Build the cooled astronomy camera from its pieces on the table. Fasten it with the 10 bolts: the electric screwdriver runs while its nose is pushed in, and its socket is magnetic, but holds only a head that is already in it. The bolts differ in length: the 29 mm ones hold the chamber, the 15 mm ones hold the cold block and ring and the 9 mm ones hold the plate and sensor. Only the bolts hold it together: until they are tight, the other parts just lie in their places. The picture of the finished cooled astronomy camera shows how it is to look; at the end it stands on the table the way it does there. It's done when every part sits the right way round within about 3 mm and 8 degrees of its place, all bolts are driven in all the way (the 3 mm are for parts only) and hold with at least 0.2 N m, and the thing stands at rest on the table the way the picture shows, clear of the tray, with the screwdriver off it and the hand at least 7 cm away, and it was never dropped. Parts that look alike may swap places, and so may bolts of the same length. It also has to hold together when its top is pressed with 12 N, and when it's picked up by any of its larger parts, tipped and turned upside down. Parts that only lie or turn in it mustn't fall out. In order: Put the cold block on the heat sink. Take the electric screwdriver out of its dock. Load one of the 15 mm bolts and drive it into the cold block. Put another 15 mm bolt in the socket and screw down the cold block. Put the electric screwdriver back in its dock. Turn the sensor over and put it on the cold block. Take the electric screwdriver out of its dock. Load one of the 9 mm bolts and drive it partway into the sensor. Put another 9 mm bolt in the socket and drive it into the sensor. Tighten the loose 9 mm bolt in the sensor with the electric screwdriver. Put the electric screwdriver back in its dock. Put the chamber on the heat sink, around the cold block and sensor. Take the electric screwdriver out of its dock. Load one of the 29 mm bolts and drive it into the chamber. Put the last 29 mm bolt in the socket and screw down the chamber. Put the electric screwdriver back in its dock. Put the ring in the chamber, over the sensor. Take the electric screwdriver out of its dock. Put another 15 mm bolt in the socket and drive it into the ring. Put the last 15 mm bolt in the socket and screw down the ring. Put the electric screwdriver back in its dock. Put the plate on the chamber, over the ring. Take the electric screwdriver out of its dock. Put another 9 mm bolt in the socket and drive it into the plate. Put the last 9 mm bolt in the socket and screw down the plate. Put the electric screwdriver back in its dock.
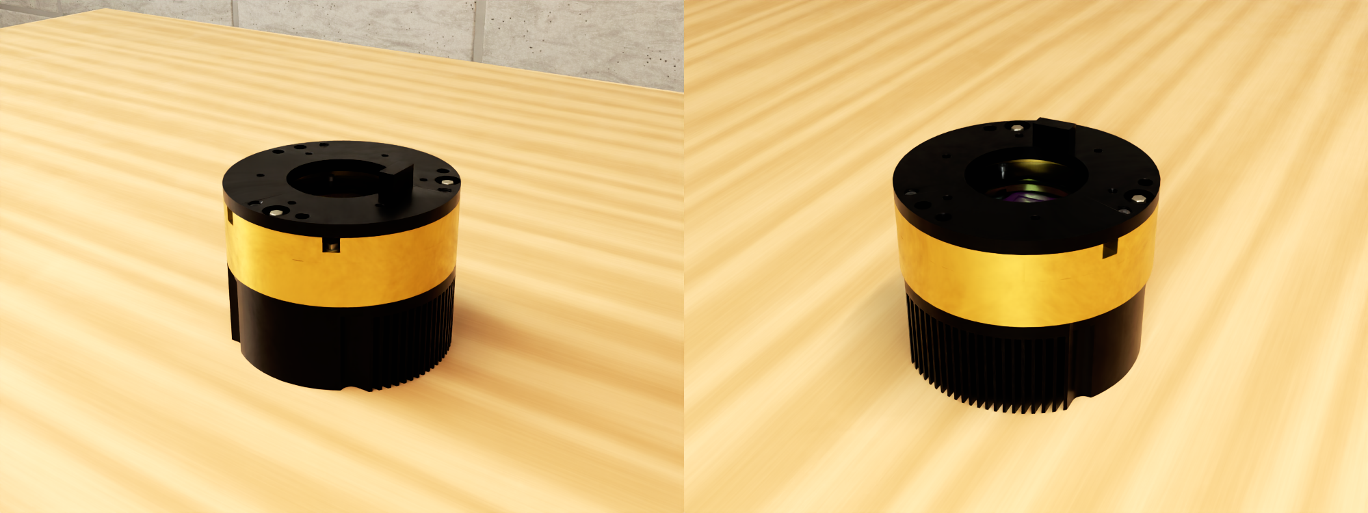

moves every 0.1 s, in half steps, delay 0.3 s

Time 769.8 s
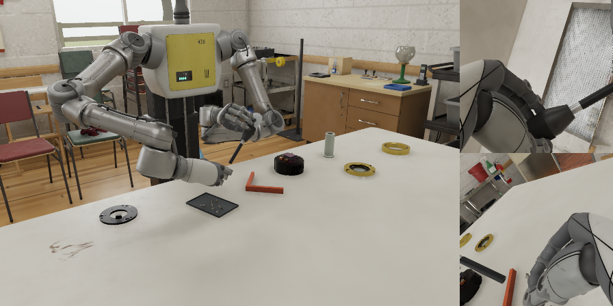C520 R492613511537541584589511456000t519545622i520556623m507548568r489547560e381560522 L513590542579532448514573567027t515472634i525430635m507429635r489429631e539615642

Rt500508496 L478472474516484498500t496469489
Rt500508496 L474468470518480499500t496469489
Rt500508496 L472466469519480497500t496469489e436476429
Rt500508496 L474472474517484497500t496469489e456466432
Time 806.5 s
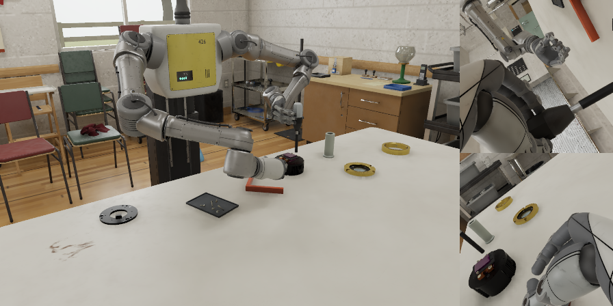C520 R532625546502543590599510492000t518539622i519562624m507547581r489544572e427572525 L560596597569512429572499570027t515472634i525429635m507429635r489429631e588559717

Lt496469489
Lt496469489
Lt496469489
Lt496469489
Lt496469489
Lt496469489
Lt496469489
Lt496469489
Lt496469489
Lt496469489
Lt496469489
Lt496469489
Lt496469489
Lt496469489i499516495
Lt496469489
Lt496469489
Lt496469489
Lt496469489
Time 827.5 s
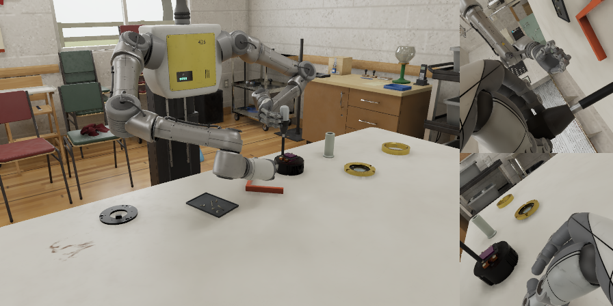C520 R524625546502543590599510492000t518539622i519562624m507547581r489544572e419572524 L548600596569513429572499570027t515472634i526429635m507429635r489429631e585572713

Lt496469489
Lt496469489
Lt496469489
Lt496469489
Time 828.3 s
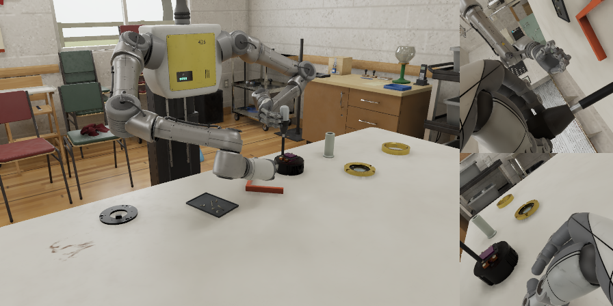C520 R524625546502543590599510492000t518539622i519562624m507547581r489544572e419572524 L548600596569513429572499570027t515472634i526429635m507429635r489429631e585572713

Lt496469489
Lt496469489
Lt496469489
Lt496469489
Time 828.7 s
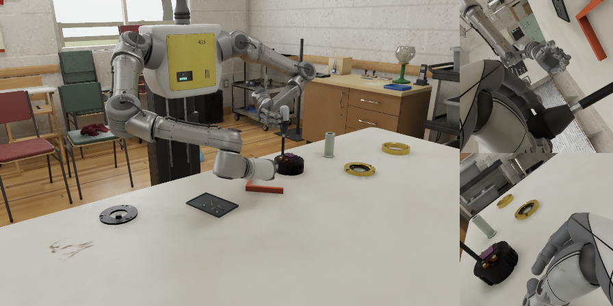C520 R524625546502543590599510492000t518539622i519562624m507547581r489544572e419572524 L548600596569513429572499570027t515472634i526429635m507429635r489429631e585572713

Lt496469489m500508498
Lt496469489
Lt496469489
Lt496469489
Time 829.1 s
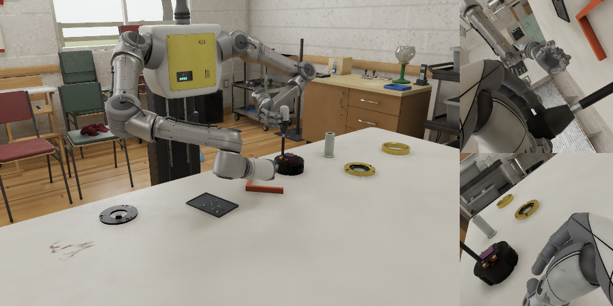C520 R524625546502543590599510492000t518539622i519562624m507547581r489544572e419572524 L548600596569513429572499570027t515472634i526429635m507429635r489429631e585572713

Lt496469489
Lt496469489
Lt496469489
L498496500t496469489
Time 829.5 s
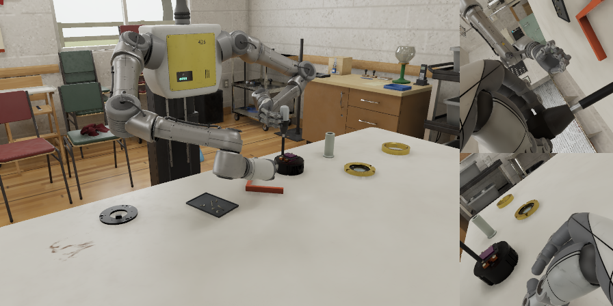C520 R524625546502543590599510492000t518539622i519562624m507547581r489544572e419572524 L548600596569513429572499570027t515472634i526429635m507429636r489429631e585572713

L498492498t496469489
Lt496469489m499508497
Lt496469489
L496496501t496469489
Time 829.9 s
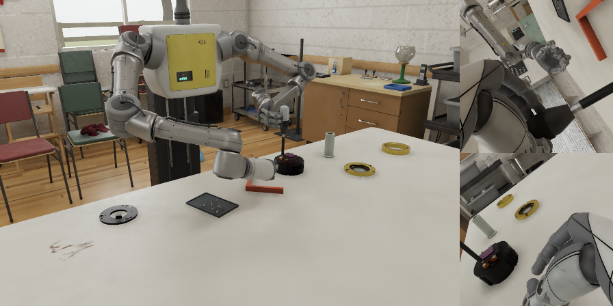C520 R524625546502543590599510492000t518539622i519562624m507547581r489544572e419572524 L548600596569513429572499570027t515472634i526429635m507428636r489429631e585572713

Lt496469489
L498500500t496469489
Lt496469489
L498500502t496469489
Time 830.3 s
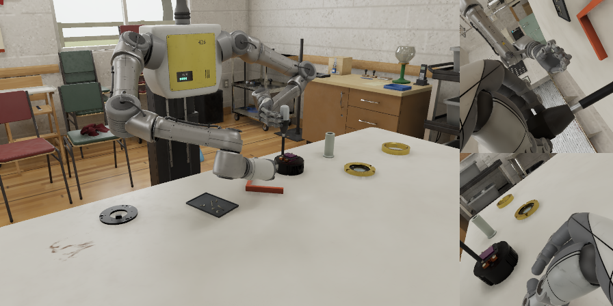C520 R524625546502543590599510492000t518539622i519562624m507547581r489544572e419572524 L548599596569513429572499570027t515472634i526429635m507428635r489428631e585572712

Lt496469489
Lt496469489
Lt496469489
Lt496469489
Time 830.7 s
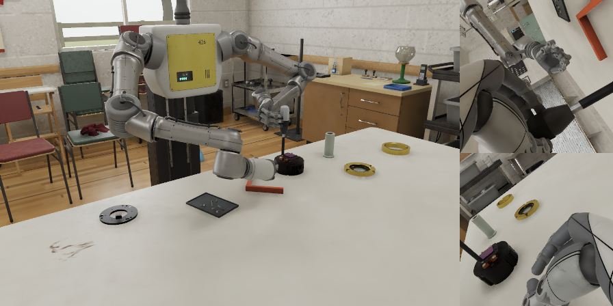C520 R524625546502543590599510492000t518539622i519562624m507547581r489544572e419572524 L548599596569513429572499570027t515472634i526429635m507428635r489428631e585572712

Lt496469489
Lt496469489m500509497
Lt496469489
Lt496469489
Lt496469489
Lt496469489
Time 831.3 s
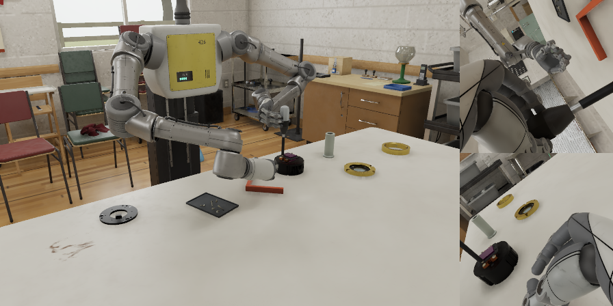C520 R524625546502543590599510492000t518539622i519562624m507547581r489544572e419572524 L548599596569513429572499570027t515472634i526429635m507429635r489428631e585572713

Lt496469489
Lt496469489
Lt496469489
Lt496469489
Lt496469489
Lt496469489
Lt497469489
Lt497469489
Lt497469489
Lt497469489
Lt497469489
Lt497469489
Lt497469489
Lt497469489
Lt497469489
Lt497469489
Lt497469489
Lt497469489
Lt497469489
Lt497469489
Lt497469489
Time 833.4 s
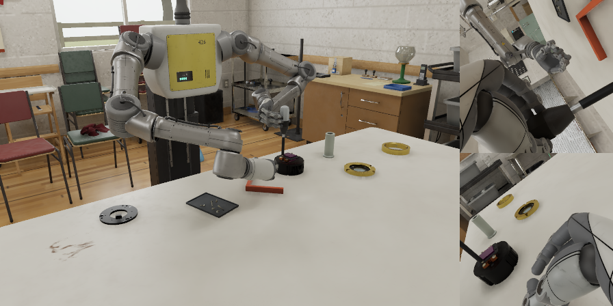C520 R524625546502543590599510492000t518539622i519562624m507547581r489544572e419572524 L548599596569513429572499570027t515472634i526429635m507429635r489428631e585572713

L498496500t497469489
L498494498t497469489
Lt497469489
L496496499t497469489
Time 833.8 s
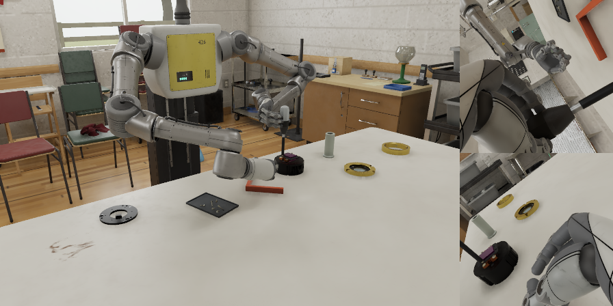C520 R524625546502543590599510492000t518539622i519562624m507547581r489544572e419572524 L548599596569513429572499570027t515472634i526429635m507429635r489428631e585572712

Lt497469489
Lt497469489
L498500502t497469489
Lt497469489
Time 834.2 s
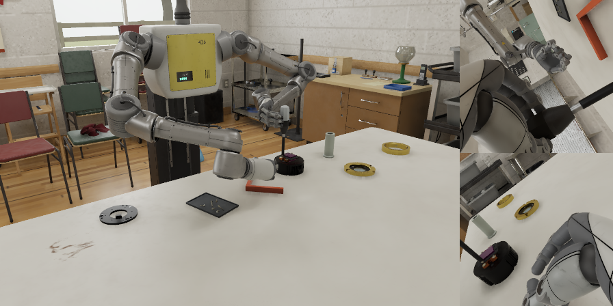C520 R524625546502543590599510492000t518539622i519562624m507547581r489544572e419572524 L548599595569513429572499570027t515472634i526429635m507429635r489428631e585573712

L498500502t497469489
Lt497469489
Lt497469489
Lt497469489
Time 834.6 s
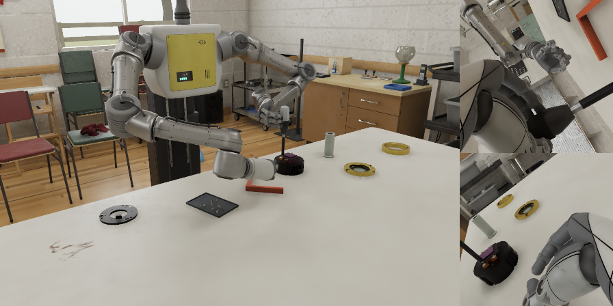C520 R524625546502543590599510492000t518539622i519562624m507547581r489544572e419572524 L548599595569513429572499570027t515472634i526429635m507429635r489428631e585573712

Lt497469489
Lt497469489
Lt498469489
Lt498469489
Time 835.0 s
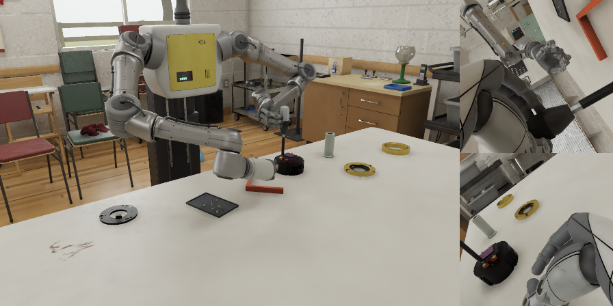C520 R524625546502543590599510492000t518539622i519562624m507547581r489544572e419572524 L548600595569513429572499570027t515472634i526429635m507429635r489428631e585573712

Lt498469489m499509496
Lt498469489
Lt498469489
Lt498469489
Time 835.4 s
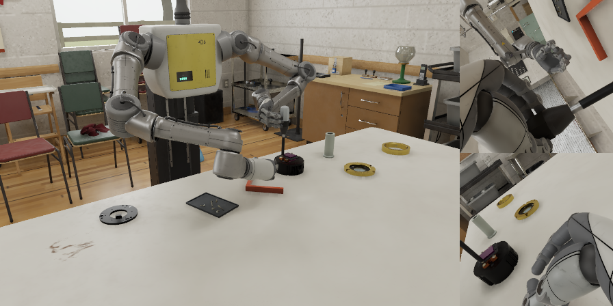C520 R524625546502543590599510492000t518539622i519562624m507547581r489544572e419572524 L548600595569513429572499570027t515472634i526429635m507429635r489428631e585573712

Lt498469489
Lt498469489
Lt498469489i497516495
Lt498469489m500509497
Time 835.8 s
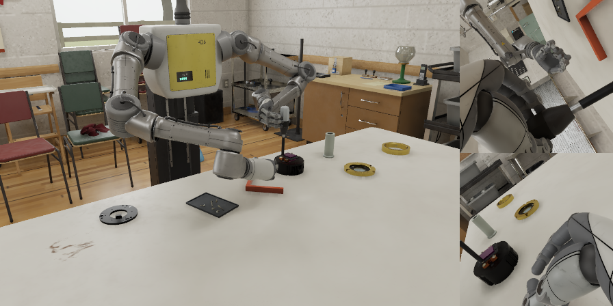C520 R524625546502543590599510492000t518539622i519562624m507547581r489544572e419572524 L548600595569513429572499570027t515472634i525429635m507429635r489429631e585573712

Lt498469489
Lt498469489
Lt498469489
Lt498469489
Lt498469489
L496498501498498500500t498469489
Lt498469489
Lt498469489
Lt498469489
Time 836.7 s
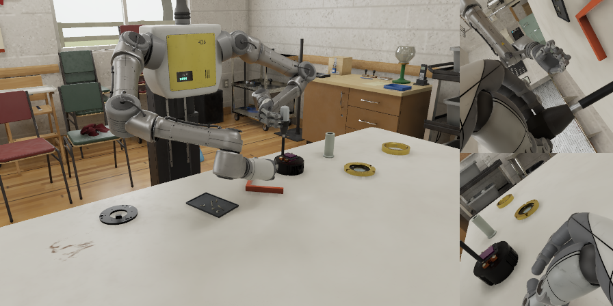C520 R524625546502543590599510492000t518539622i519562624m507547581r489544572e419572524 L548600595569513429571499570027t515472634i524429635m507429635r489429631e585573712

Lt498469489
Lt498469489
Lt498469489
Lt498469489
Lt498469489
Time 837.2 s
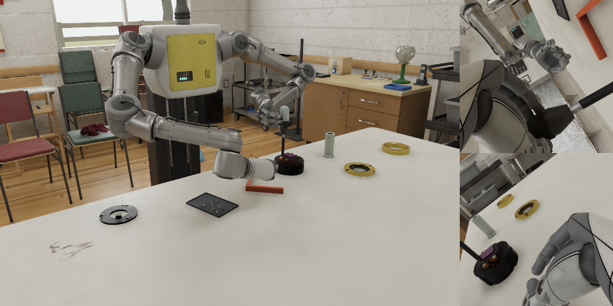C520 R524625546502543590599510492000t518539622i519562624m507547581r489544572e419572524 L548600595570513430571499571027t515472634i524429635m507429635r489428631e584574712

Lt498469489
Lt498469489
Lt498469489i499516495
L498500500t498469489
L498502500t498469489r499505499
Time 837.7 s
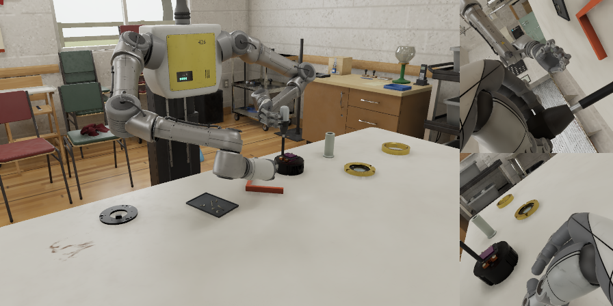C520 R524625546502543590599510492000t518539622i519562624m507547581r489544572e419572524 L548600595570513430571499571027t515472634i524429635m507429635r489428631e584574712

L498504502t498469489
Lt498469489
Lt498469489
Lt498469489
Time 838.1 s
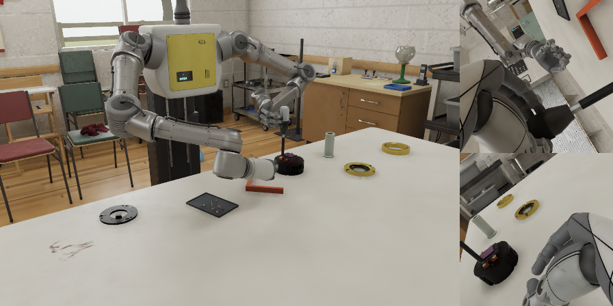C520 R524625546502543590599510492000t518539622i519562624m507547581r489544572e419572524 L548600595570513430571500571027t515472634i525429635m507429635r489428631e584574712

Lt498469489
Lt498469489
Lt498469489
Lt498469489
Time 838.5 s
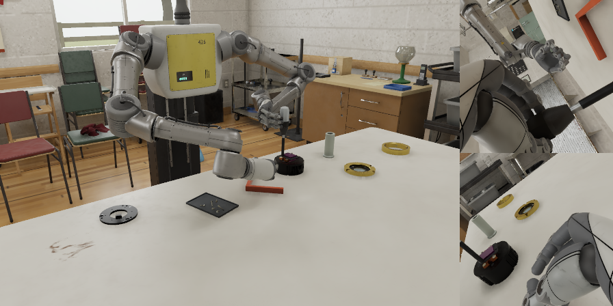C520 R524625546502543590599510492000t518539622i519562624m507547581r489544572e419572524 L548600595570513430571500571027t515472634i525429635m507429635r488429631e584574712

Lt498469489
Lt498469489e464534537
Lt498469489
Lt498469489
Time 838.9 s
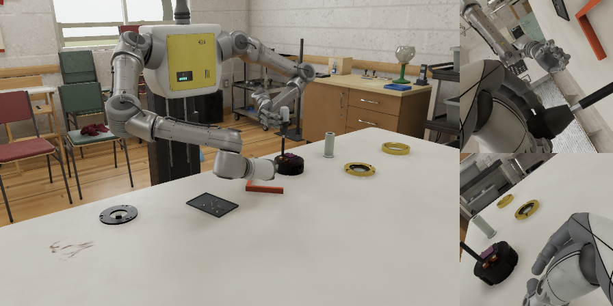C520 R524625546502543590599510492000t518539622i519562624m507547581r489544572e419572524 L548600595570513430571500570027t515472634i525429635m507429635r488429631e584574712

Lt498469489
Lt498469489
Lt498469489
Lt498469489
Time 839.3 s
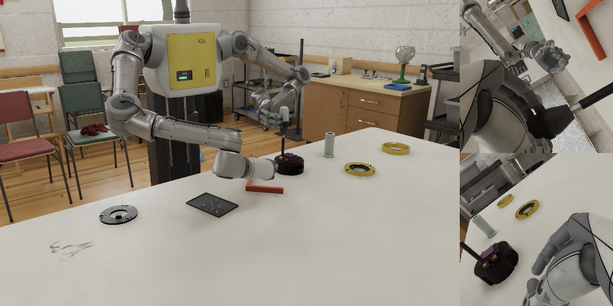C520 R524625546503543590599510492000t518539622i519562624m507547581r489544572e419572524 L548600595570513430571500570027t515472634i525429635m507429635r488429632e580578717

Lt498469489
Lt498469489
Lt498469489r501506498
Lt497469489
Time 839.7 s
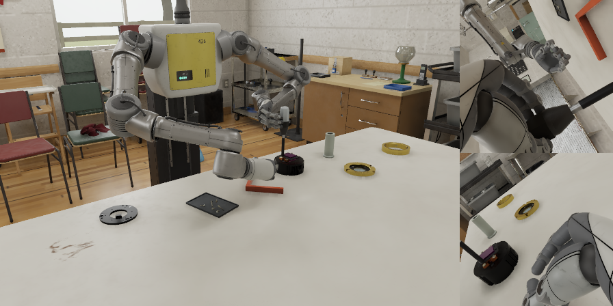C520 R524625546502543590599510492000t518539622i519562624m507547581r489544572e419572524 L548600595570513430571500570027t515472634i525429635m507429635r488429632e580578717

Lt497469489
Lt498469489r500505499
Lt498469489
Lt498469489
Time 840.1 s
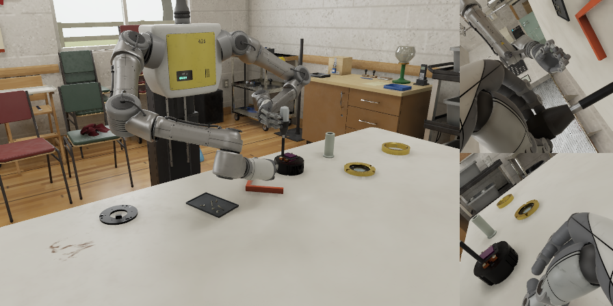C520 R524625546502543590599510492000t518539622i519562624m507547581r489544572e419572524 L548600595570513430571500570027t515472634i525429635m507429635r489429631e579578717

Lt498469489
Lt498469489
Lt498469489
Lt498469489
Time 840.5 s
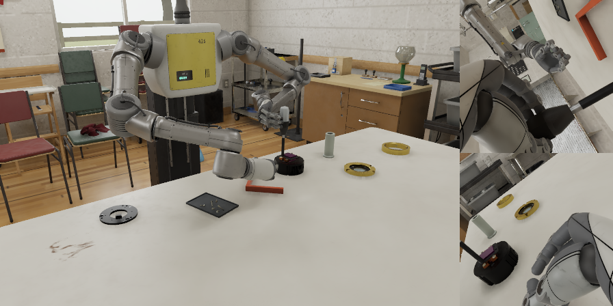C520 R524625546502543590599510492000t518539622i519562624m507547581r489544572e419572524 L548600595570513430571500570027t515472634i525429635m507429635r489429632e580578717

Lt498469489
Lt498469489
Lt498469489
Lt498469489r500506498
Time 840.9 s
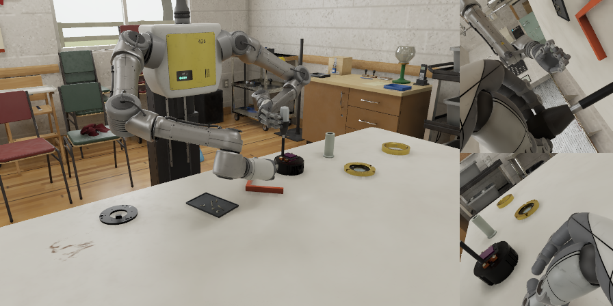C520 R524625546502543590599510492000t518539622i519562624m507547581r489544572e419572524 L548600595570513430571500570027t515472634i525429635m507429635r489429632e579578717

Lt498469489
Lt498469489
Lt498469489r500505498
Lt498469489
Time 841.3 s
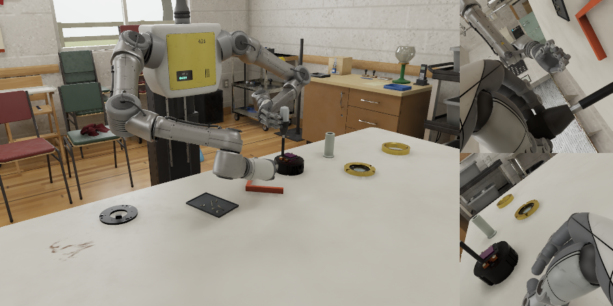C520 R524625546502543590599510492000t518539622i519562624m507547581r489544572e419572524 L548600595570513430571500570027t515472634i525429635m507429635r489429631e579578717

Lt498469489
L498502500t498469489r500504499
L498504500t498469489
Lt498469489
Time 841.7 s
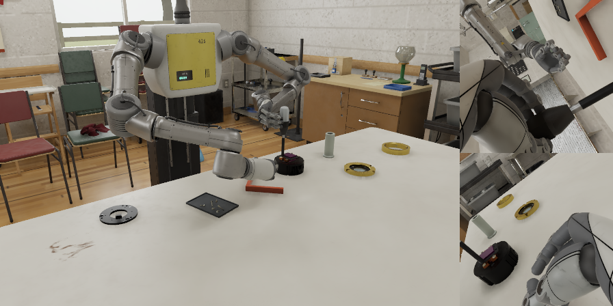C520 R524625546502543590599510492000t518539622i519562624m507547581r489544572e419572524 L548600595570513430571500570027t515472634i525429635m507429635r489429631e579578717

Lt498469489
L498504502t498469489
Lt498469489
Lt498469489
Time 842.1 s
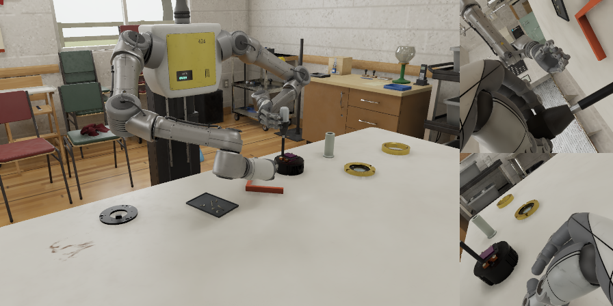C520 R524625546502543590599510492000t518539622i519562624m507547581r489544572e419572524 L548601595570513430571500570027t515472634i525429635m507429635r489428631e579578717

Lt498469489
Lt498469489
Lt498469489
Lt498469489e467532527
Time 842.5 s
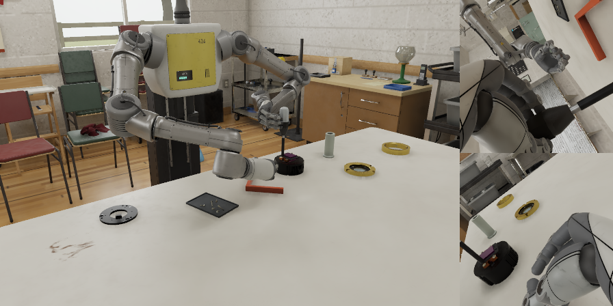C520 R524625546502543590599510492000t518539622i519562624m507547581r489544572e419572524 L547601595570513430571500570027t515472634i525429635m507429635r489428631e579579717

Lt498469489
R498498502 Lt498469489
L498504502t498469489
Lt498469489
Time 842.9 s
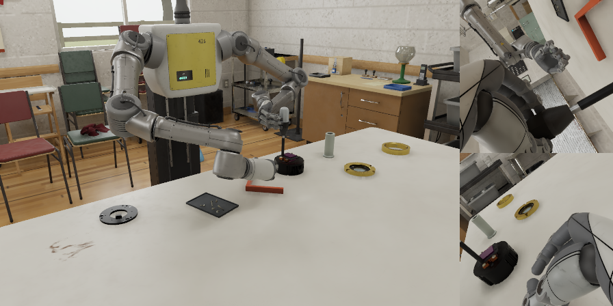C520 R524625546502543590599510492000t518539622i519562624m507547581r489544572e419572524 L548601595570513430571500570027t515472634i525429635m507429635r489428631e577581719

L500504500t498469489
Lt498469489
L498504502t498469489
Lt498469489
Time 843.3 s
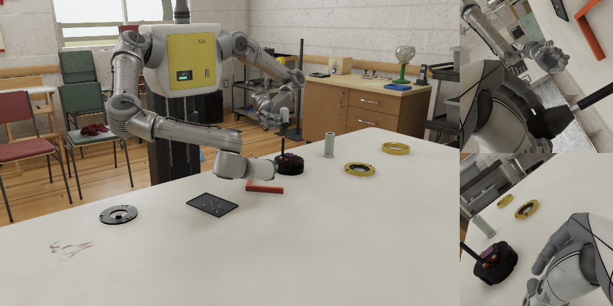C520 R524625546502543590599510492000t518539622i519562624m507547581r489544572e419572524 L548601595570512430571500570027t515472634i525429635m507429635r489428631e575583721

Lt498469489
Lt498469489
Lt498469489
Lt498469489
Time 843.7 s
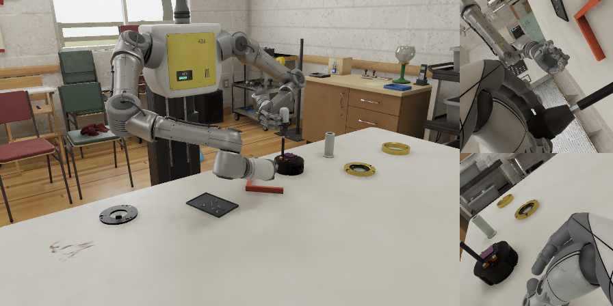C520 R524625546502543590599510492000t518539622i519562624m507547581r489544572e419572524 L548601595570512430571500571027t515472634i525429635m507429635r489428631e575583721

Lt498469489e466530521
Lt498470490m499510496r500506498
L498504502t498471490m499511495
Lt498470489
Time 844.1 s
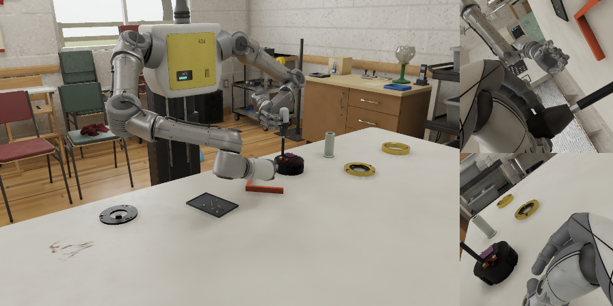C520 R524625546502543590599510492000t518539622i519562624m507547581r489544572e419572524 L548601595570512430571499571027t515471633i525428636m507428636r489427632e575583721

Lt498469489r500505499
Lt498469489
L498504502t498469489
Lt498469489
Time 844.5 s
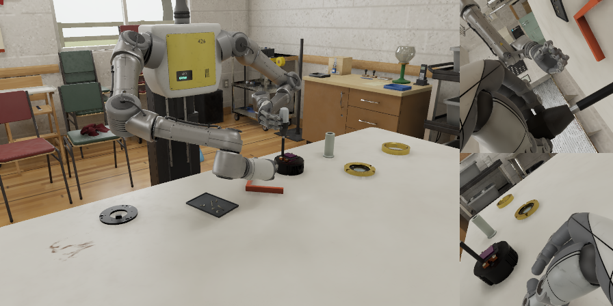C520 R524625546503543590599510492000t518539622i519562624m507547581r489544572e419572524 L547601595570513430571500571027t515472634i525429635m507429635r489428631e570586723

Lt498469489
L500504500t498469489
Lt498469489
Lt498469489m500509497
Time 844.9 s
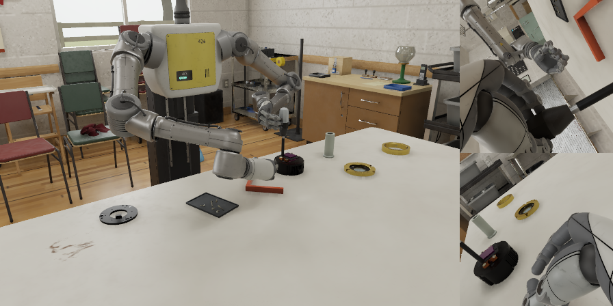C520 R524625546503543590599510492000t518539622i519562624m507547581r489544572e419572524 L547602595570512430571500570027t515472634i525429635m507429635r489428631e570586723

Lt498469489e465530519
Lt498469489
L497502504t498469489
L498500502t498469489
L500498500t498469489
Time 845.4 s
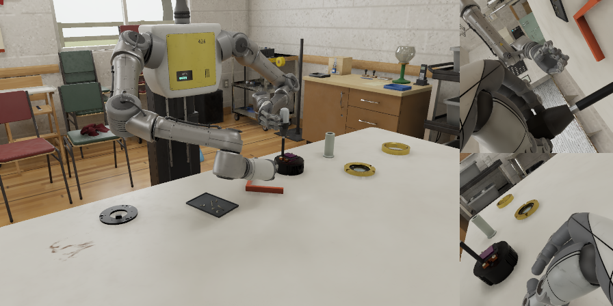C520 R524625546502543590599510492000t518539622i519562624m507547581r489544572e419572524 L548602595570513430571500570027t515472634i525429635m507429635r489428631e568588725

L500492500t498469489
L498484502t498469489
L498478502t498469489
L496474499t498469489
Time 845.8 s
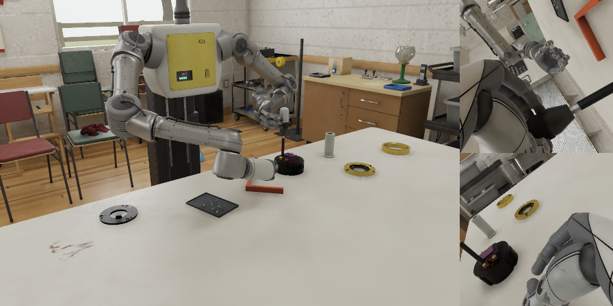C520 R524625546502543590599510492000t518539622i519562624m507547581r489544572e419572524 L548601595570513430571500570027t515472634i525429635m507428635r489428631e567589726

L496480501t498469489
L498488502t498469489
Lt498469489
L498496500t498469489
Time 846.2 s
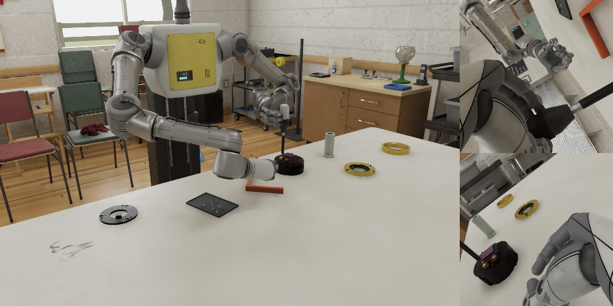C520 R524625546502543590599510492000t518539622i519562624m507547581r489544572e419572524 L547597595570513430571500570027t515472634i526429635m507428635r489428631e568588725

Lt499469489
Lt499469489
Lt499469489
Lt499469489
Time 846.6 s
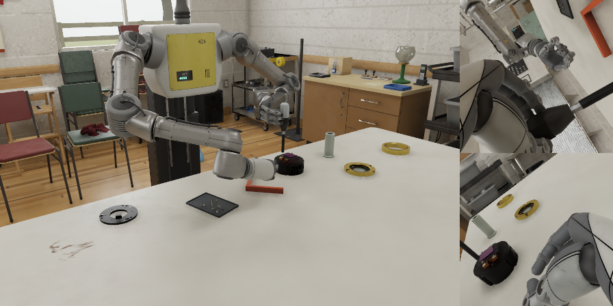C520 R524625546502543590599510492000t518539622i519562624m507547581r489544572e419572524 L548596595570513430571500570027t515472634i526429635m507428635r489428631e569588725

Lt499469489
Lt499469489
Lt499469489
Lt499469489
Lt499469489
Lt499469489
Lt499469489
Lt499469489
Lt499469489
Lt499469489
Lt499469489m499510496
Lt499469489
Lt499469489
Lt499469489
Lt499469489
Lt499469489i497516495
Lt499469489
Lt499469489
Lt499469489r500505498
Lt499469489
Lt499469489
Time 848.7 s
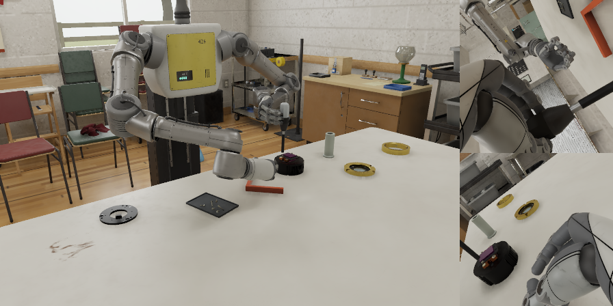C520 R524625546502543590599510492000t518539622i519562624m507547581r489544572e419572524 L548596595570513430571500570027t515472634i524429635m507429635r489429631e569588724

Lt499469489r500504499
Lt499469489
Lt499469489
Lt499469489
